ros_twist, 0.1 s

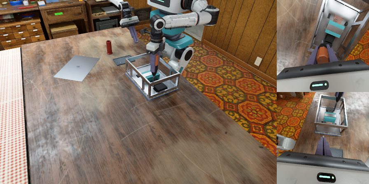R 390 41 919, 10 66 -74, 98 -17 -2, 2. L 532 389 926, 0 1 -100, -94 -34 -1, 34. Base. Camera 1174 1041 1522, -48 -59 -65, -78 63 0

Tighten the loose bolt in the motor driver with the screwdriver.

right_twist: {linear: {x: 0.000, y: 0.000, z: 0.000}, angular: {x: 0.00, y: 0.00, z: 0.00}}
right_gripper: {position: 0.000}
left_twist: {linear: {x: -0.006, y: -0.001, z: -0.010}, angular: {x: 0.00, y: 0.00, z: 0.00}}
left_gripper: {position: 0.024}
cmd_vel: {linear: {x: 0.000, y: 0.000}, angular: {z: 0.00}}
